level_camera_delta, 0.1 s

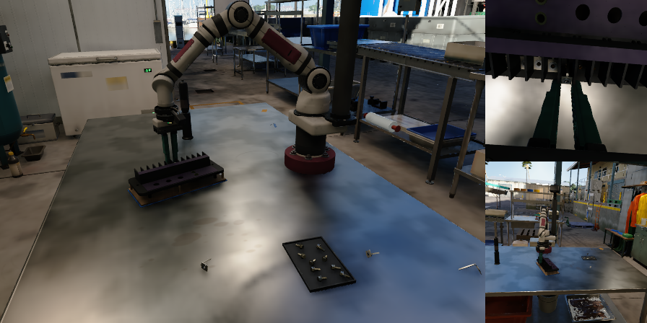R -233 416 984, -2 100 2, -84 0 -55, 13. Camera 480, -1 40 92, 100 2 0

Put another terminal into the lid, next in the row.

R501502500500500500497
